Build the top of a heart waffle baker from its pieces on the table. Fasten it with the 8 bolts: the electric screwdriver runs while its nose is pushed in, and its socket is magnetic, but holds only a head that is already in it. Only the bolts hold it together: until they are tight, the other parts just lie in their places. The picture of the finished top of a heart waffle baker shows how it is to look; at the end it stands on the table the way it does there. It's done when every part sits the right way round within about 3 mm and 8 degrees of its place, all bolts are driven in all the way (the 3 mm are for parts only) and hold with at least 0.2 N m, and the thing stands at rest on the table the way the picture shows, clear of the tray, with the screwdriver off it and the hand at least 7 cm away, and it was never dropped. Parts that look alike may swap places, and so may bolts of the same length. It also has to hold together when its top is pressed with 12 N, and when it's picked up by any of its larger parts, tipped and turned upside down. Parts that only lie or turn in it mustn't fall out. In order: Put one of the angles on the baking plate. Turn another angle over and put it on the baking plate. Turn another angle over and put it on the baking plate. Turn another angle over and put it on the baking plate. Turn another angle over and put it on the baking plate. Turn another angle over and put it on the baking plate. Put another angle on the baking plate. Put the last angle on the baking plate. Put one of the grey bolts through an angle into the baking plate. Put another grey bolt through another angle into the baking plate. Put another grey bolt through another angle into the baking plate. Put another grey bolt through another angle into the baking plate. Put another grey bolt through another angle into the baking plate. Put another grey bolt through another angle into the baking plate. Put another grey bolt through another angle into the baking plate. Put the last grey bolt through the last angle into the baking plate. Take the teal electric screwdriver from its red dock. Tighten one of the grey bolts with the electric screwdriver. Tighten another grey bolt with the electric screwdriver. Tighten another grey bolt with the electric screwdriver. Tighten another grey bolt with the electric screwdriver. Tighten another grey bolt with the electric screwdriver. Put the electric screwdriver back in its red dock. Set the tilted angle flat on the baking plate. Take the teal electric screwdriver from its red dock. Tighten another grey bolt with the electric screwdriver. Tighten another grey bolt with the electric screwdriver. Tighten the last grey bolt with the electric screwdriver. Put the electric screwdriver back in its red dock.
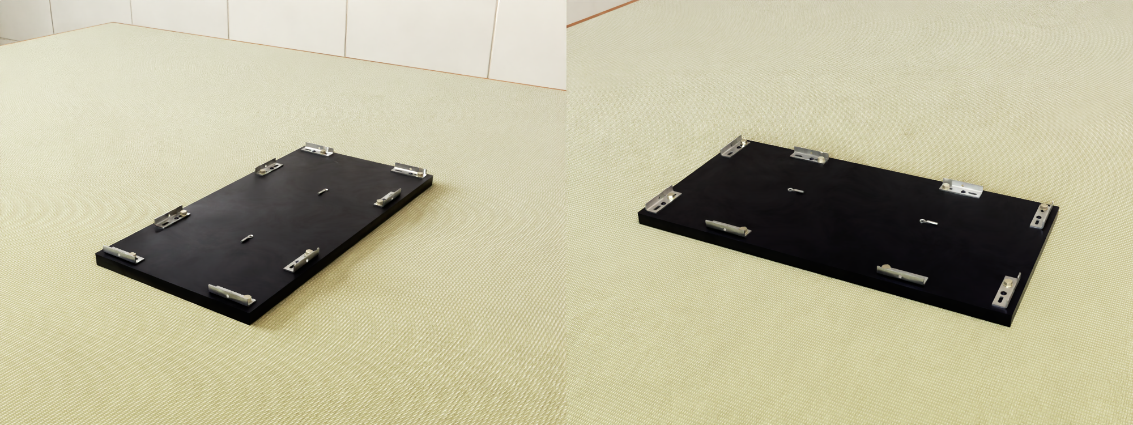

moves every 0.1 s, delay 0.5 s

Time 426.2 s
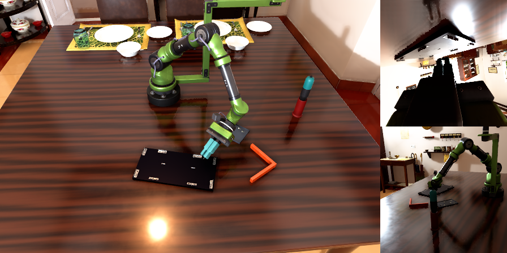C544 R512700418439556444567500426006e513611491

R510502505505523472500
R509502504502522473500
R508502503500521475500
R507506502500516481500
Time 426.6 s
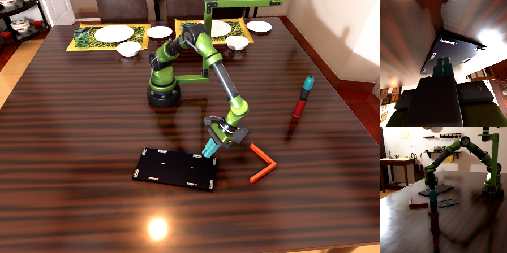C544 R514701421449583476541499409006e502608483

R505511501499511487500
R502511500499506493500
R500508500
R500505500
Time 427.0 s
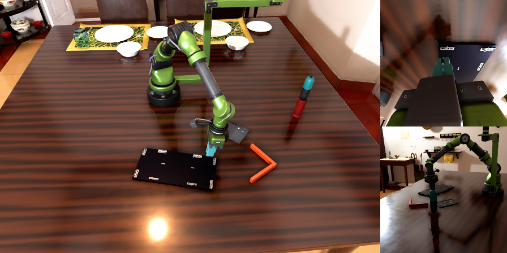C544 R518703423488599499501499400006e489604479

R499502500
hold
R500500500
hold
